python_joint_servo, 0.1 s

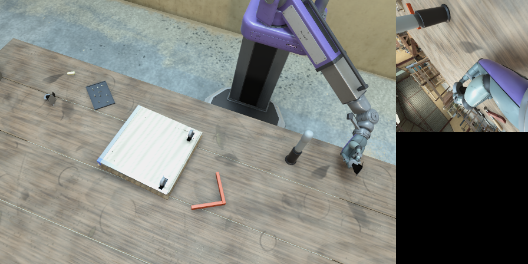R joints -63 62 154 -86 -66 -82, 529 470 112, 93 6 37, 37 -28 -89, 10, tips 15 25 122, 16 66 123, 7 33 70, -8 29 64, -17 31 57. Torso joints 690. Base. Camera 1231 35 1107, -51 -14 -85, -35 94 5
arm.servo_j([-1.106, 1.085, 0.154, -1.507, -1.154, -1.438])
arm.gripper.move(0.010)
arm.move_thumb(0.015, 0.025, 0.122)
arm.move_index(0.016, 0.066, 0.123)
arm.move_middle(0.007, 0.033, 0.070)
arm.move_ring(-0.008, 0.029, 0.064)
arm.move_little(-0.017, 0.031, 0.057)
torso.move(0.690)
base.move(0.000, 0.000, 0.000)

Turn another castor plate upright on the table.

arm.servo_j([-1.099, 1.072, 0.146, -1.535, -1.129, -1.575])
arm.gripper.move(0.000)
arm.move_thumb(0.017, 0.047, 0.115)
arm.move_index(0.019, 0.044, 0.117)
arm.move_ring(-0.008, 0.029, 0.063)
arm.move_little(-0.016, 0.031, 0.057)
